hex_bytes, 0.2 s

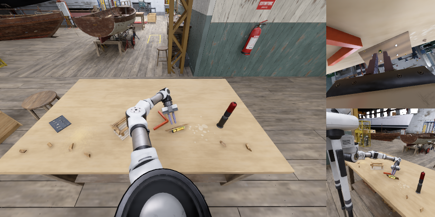R 74 635 473, 28 61 -74, 96 -15 24, 16. Base. Head 0 46. Camera 681, 0 72 69, 100 0 0

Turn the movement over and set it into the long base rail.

7FA7E98C37D87B77C6D93800800800800800
